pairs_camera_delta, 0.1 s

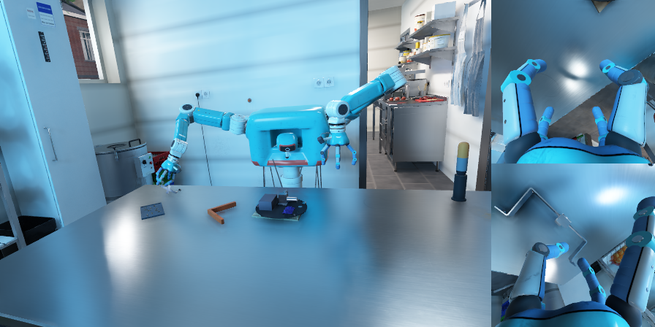R -436 102 1512, -42 90 9, -91 -42 -2, 24, tips 0 -18 123, 96 0 108, 0 19 123, -97 0 108. L 376 -4 1163, 9 96 25, -94 1 33, 101, tips 0 57 123, 57 0 123, 0 -57 123, -57 0 123. Base. Camera 483, -9 -97 -24

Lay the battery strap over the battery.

R: position x=+0 y=+0 z=+0 grip=-10 thumb thumb_x=+0 thumb_y=+6 thumb_z=+0 index index_x=+0 index_y=+0 index_z=+0 middle middle_x=+0 middle_y=-5 middle_z=+0 ring ring_x=+0 ring_y=+0 ring_z=+0 | L: position x=+0 y=+0 z=+0 grip=-1 thumb thumb_x=+0 thumb_y=+0 thumb_z=+0 index index_x=+0 index_y=+0 index_z=+0 middle middle_x=+0 middle_y=-1 middle_z=+0 ring ring_x=-1 ring_y=+0 ring_z=+0 | base forward=+0 left=+0 turn_left=+0.0
